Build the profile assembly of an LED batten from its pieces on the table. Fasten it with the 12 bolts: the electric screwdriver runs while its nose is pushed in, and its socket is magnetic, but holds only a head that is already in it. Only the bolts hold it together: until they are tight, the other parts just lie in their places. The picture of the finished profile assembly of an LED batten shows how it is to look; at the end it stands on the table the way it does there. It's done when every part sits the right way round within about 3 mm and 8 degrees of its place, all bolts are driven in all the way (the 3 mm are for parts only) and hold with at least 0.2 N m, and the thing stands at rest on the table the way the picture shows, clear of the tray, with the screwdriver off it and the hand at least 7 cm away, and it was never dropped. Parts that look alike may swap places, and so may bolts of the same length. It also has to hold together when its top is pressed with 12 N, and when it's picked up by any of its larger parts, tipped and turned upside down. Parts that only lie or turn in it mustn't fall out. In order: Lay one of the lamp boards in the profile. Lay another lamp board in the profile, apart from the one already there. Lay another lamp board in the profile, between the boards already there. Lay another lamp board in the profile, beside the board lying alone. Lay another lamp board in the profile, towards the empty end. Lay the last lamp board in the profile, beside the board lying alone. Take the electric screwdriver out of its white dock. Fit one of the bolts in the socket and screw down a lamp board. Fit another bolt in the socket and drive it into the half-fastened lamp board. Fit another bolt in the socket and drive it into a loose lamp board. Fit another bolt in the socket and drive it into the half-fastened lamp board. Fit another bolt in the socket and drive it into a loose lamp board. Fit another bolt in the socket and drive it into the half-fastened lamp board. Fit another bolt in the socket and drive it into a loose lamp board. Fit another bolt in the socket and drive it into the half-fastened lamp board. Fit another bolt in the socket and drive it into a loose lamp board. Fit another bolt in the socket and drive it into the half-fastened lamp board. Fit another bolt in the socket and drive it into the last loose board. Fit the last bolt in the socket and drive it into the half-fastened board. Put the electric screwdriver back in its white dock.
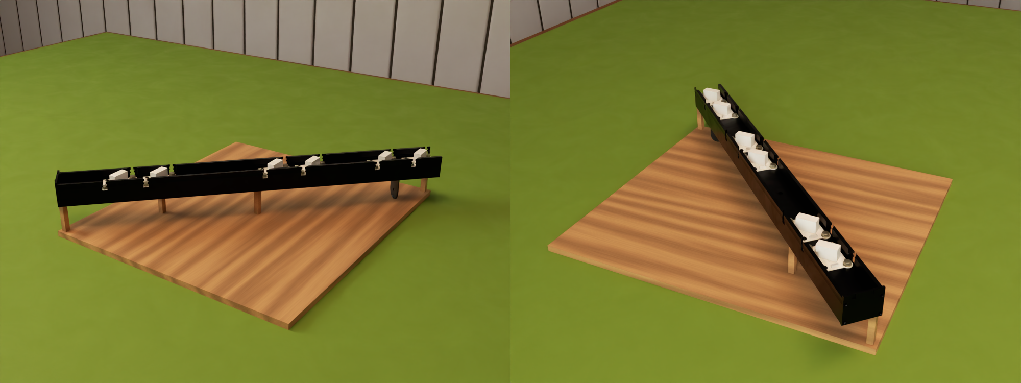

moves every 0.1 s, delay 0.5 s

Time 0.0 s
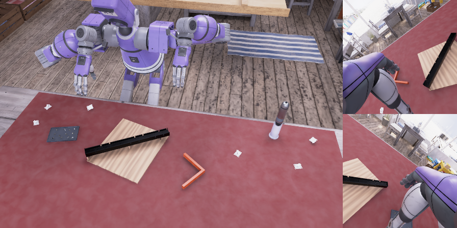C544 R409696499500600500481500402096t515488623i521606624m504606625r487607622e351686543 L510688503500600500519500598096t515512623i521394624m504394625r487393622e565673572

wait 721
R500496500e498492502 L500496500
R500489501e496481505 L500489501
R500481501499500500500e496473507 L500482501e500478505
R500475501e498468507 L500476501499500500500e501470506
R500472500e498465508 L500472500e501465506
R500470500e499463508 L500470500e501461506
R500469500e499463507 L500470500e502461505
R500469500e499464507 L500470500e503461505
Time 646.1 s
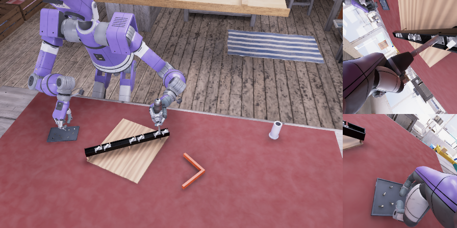C544 R368758495501600501467502405004t517533607i518561608m506543574r490540566e318738557 L488726465510520403598484507000t536435602i520465572m505466570r491470567e496736578

L500503499t498493495r499488484
hold
L500502499
R500501500500501500500i500499500
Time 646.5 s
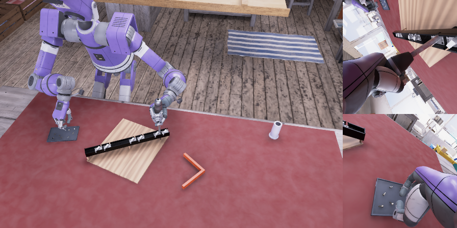C544 R368758495501600501467502405004t517533607i518561608m506543574r490540566e318738557 L489726465511520403598484507000t536435602i520465572m505466570r491470566e496736578

R501504499500502500500 Li502492483
R501506499500503500500 L500503499
R501506499500503500500e501500500
R501506499500503500500 Lt497493497
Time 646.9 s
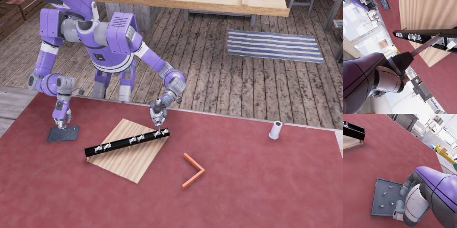C544 R368758495501600501467502405004t517533607i518561608m506543574r490540566e318738558 L489726465511521403598484508000t537435601i520465572m505466570r491470566e495736579

R500505499500504500500
R501505499500504500500
R501505499500503500500 Lr500488484
R501506499500503500500
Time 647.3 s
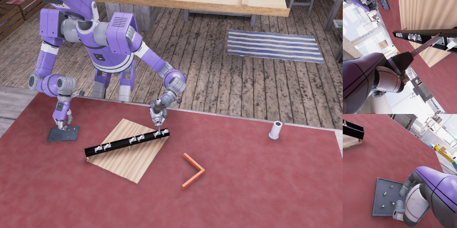C544 R368760495501600501465502406003t517533607i518561608m506543574r490540566e319739558 L489726465511521403598484507000t537434601i520465572m505466570r491470566e496736578

R501506499500503500500
R501505499500503500500
R501505499500503500500 Lt497492495
R500506499500502500500
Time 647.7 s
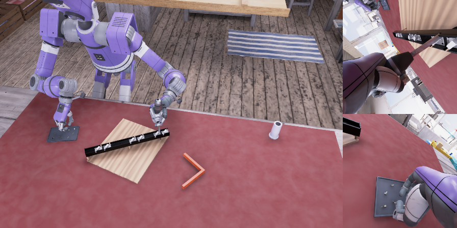C544 R369762495501600501460502408003t517533607i518561608m506543574r490540566e320739558 L489726465510521403598484507000t537435602i520465572m505466570r491470566e495736578

R500506499500501500500
R500506499500501500500
R500506500 Lr499488484
R500504500
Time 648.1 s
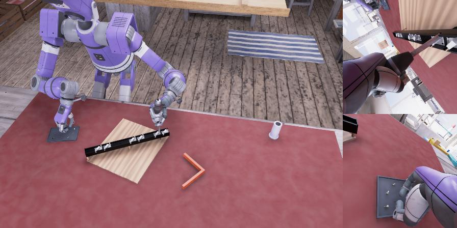C544 R369764494501600501456502410003t517533607i518561608m506543574r490540566e321740558 L489726464510521403598484507000t537435603i520465572m505466570r491470567e496736578

R500502499 Lt497492495
R500502499
R500502500
R500503500
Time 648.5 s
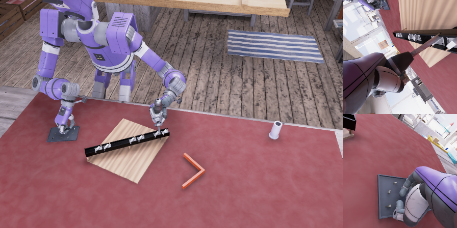C544 R369767494502600501453502412003t517533607i518561608m506543574r490540566e322741559 L489726465510521403598484507000t537435602i520465572m505466570r491470567e495736578

R500503500
R500500500 Li501492483
hold
hold
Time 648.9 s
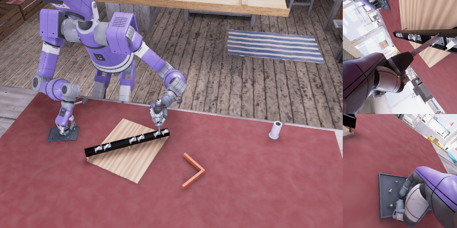C544 R369768494501600501453502412003t517533607i518561608m506543574r490540566e322741560 L489726464510521403599485507000t537435602i520465572m505466570r491470567e496736578

hold
hold
hold
Li502492483
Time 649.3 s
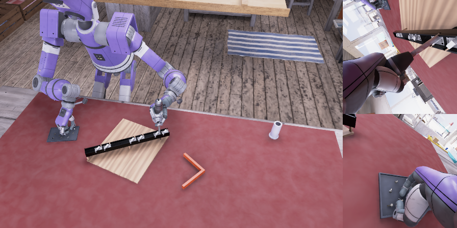C544 R369769494501600501453502412003t517533607i518560608m506543574r490540566e322741560 L489726464510521403599485507000t537435602i520465572m505466570r491470567e496736578

Ri499499500
Rt500504500i500495500
Lr498488483
Ri501495500
Rt500502500i501495500
Rt500502500i500495500
